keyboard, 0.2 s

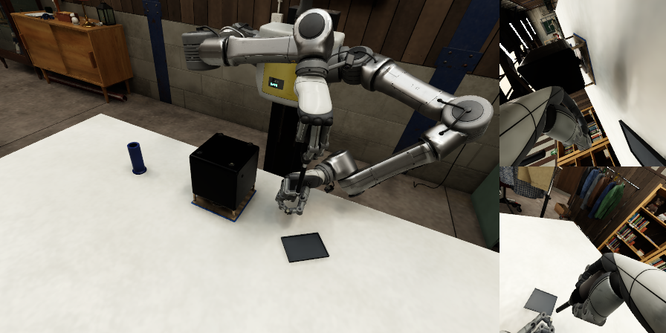R 154 303 462, 0 100 0, 0 0 -100, 27, tips 15 27 134, 27 69 135, 7 70 135, -12 47 60. L 143 518 468, -33 27 -90, 94 4 -33, 0, tips 19 -44 122, 20 -56 123, 7 -48 70, -11 -46 62. Base. Camera 599, 4 62 79, 100 -7 0

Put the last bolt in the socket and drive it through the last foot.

R> a1 f1 x15
